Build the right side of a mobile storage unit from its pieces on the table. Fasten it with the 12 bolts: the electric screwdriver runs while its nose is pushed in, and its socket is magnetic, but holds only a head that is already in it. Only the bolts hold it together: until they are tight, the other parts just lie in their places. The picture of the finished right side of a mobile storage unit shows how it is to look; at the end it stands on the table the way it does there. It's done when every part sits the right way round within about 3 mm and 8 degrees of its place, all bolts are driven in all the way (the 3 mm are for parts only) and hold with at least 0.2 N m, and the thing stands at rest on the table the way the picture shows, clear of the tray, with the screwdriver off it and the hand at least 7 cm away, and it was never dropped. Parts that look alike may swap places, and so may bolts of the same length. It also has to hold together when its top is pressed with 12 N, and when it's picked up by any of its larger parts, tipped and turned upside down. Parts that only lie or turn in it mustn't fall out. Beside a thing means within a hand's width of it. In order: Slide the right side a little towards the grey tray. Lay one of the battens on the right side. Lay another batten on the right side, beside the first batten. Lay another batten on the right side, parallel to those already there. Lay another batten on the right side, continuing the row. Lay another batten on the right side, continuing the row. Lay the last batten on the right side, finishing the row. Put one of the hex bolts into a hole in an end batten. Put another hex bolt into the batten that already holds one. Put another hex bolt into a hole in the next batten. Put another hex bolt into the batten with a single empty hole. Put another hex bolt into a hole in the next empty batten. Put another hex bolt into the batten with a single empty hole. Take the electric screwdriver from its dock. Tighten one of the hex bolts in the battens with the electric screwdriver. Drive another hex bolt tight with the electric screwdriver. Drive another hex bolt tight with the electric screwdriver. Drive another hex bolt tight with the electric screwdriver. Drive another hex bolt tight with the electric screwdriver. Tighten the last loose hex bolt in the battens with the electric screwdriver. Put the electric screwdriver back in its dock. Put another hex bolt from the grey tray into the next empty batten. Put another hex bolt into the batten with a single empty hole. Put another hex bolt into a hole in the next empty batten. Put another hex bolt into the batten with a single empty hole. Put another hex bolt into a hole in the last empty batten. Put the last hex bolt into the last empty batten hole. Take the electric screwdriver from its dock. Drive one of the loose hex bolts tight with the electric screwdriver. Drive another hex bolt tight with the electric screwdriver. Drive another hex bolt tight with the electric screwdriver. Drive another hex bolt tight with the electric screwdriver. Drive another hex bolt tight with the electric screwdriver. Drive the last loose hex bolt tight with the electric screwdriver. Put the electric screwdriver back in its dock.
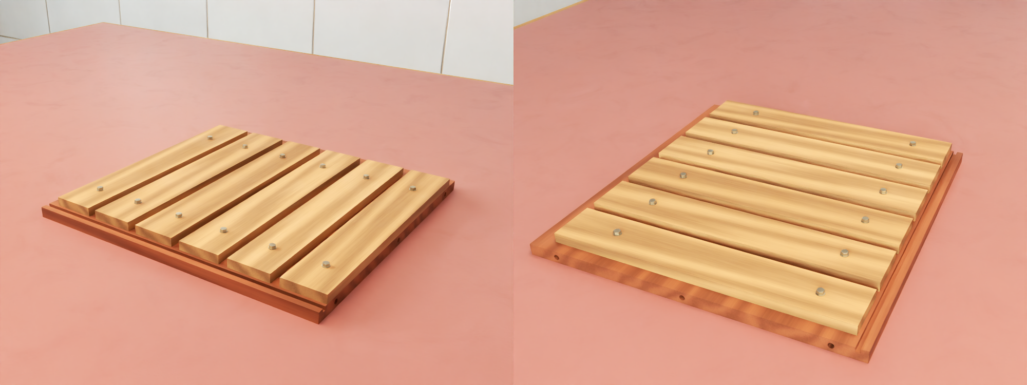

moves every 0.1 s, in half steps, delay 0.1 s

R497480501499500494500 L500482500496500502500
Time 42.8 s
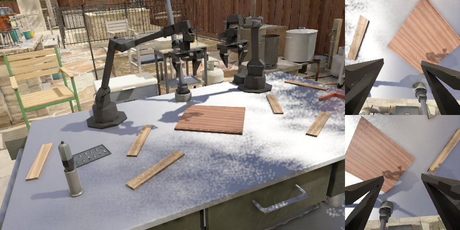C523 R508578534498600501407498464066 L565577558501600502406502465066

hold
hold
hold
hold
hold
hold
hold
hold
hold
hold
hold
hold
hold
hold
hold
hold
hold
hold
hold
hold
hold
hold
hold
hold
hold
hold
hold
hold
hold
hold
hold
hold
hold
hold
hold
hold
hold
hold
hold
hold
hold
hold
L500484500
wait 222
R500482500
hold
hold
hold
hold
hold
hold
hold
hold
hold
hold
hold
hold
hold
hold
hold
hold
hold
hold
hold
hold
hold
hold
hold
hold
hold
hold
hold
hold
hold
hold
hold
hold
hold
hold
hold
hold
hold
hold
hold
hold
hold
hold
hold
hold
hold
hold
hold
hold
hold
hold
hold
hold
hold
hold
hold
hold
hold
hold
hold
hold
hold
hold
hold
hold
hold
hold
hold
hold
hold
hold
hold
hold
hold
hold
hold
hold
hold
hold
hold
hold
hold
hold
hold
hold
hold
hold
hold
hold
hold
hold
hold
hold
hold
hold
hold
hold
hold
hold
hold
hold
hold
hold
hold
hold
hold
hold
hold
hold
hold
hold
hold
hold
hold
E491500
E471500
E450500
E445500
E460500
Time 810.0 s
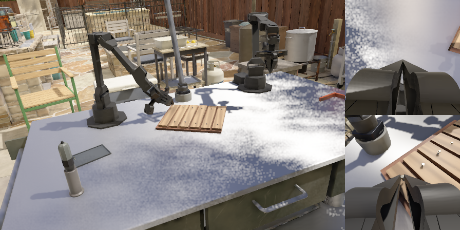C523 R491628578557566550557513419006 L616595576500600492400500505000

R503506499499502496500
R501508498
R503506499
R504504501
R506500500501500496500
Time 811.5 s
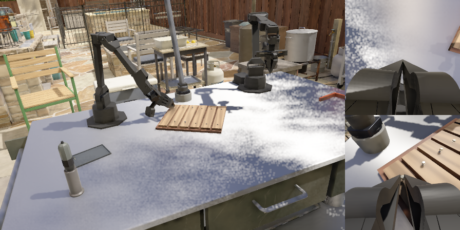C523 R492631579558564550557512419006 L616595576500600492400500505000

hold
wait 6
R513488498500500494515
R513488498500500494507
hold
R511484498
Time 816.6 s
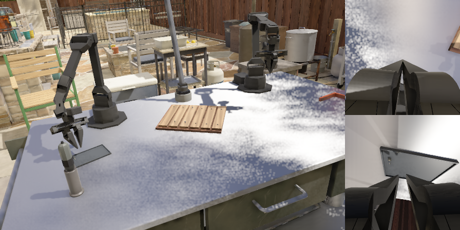C523 R392627478537579451573508568013 L616595576500600492400500505000

R462516480508528490500
R478514490504516495500
R487508493
R492502493
hold
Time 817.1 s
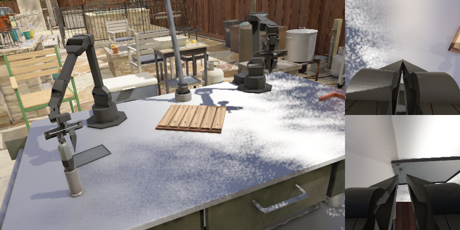C523 R385632475534580451585496552013 L616595576500600492400500505000

R495496496
hold
hold
hold
R495494496497500501500
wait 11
R498496495
R501496496
R503500492497504501500
R505504491497506501500
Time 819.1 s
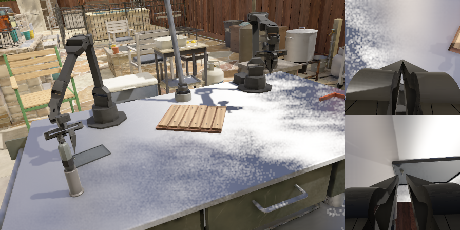C523 R385632475533580450586496551013 L616595576500600492400500505000

R508510490500506500500
R507512492500506500500
R506510494
R506510496
R505504498497502501500
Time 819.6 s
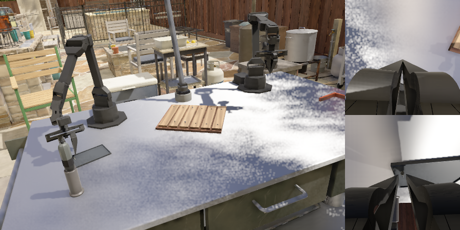C523 R385634474531580449588496548013 L616595576500600492400500505000

R505498498
R506492500496500501500
R508490501496498501496
hold
R507488498
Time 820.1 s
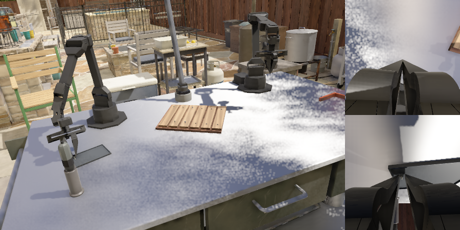C523 R386636474531580449588496547010 L616595576500600492400500505000

R505488498495502502500
R505490498497506501500
R501490496497512501500
R500490494497518501500
R498488495496522501500
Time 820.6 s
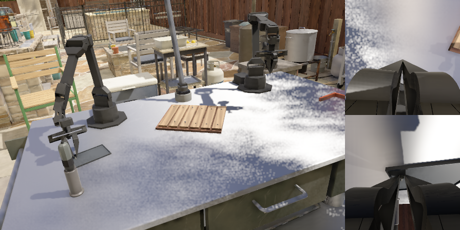C523 R387636475529580448590496544008 L616595576500600492400500505000

R499488497496524501500
R499488497497522501500
R499488496498516499500
hold
hold
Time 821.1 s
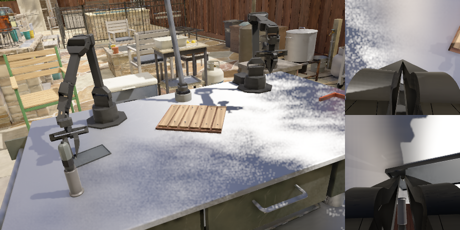C523 R386637475522581445595496532008 L616595576500600492400500505000

R502488494496502501500
hold
R501488496
hold
hold
hold
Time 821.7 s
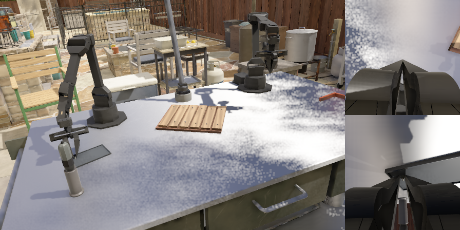C523 R386637475522580444595495530008 L616595576500600492400500505000

R501488496497500503492
hold
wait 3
R501482492496500501500
R500474487494500500500
R499464485
